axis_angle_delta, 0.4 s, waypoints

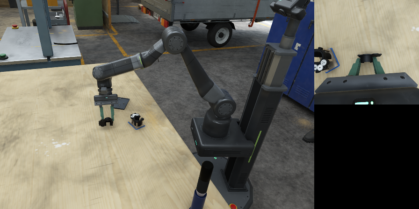R 643 71 796, -10 46 -88, 98 19 -1, 36. Base. Camera 494 1000 1488, -8 -84 -54, -100 5 6

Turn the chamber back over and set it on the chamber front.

position: -0.1 0.5 0.2; rotation: -0.98 -0.18 0.00 30.3; gripper: 0.0
base: 0.0 0.0 0.0
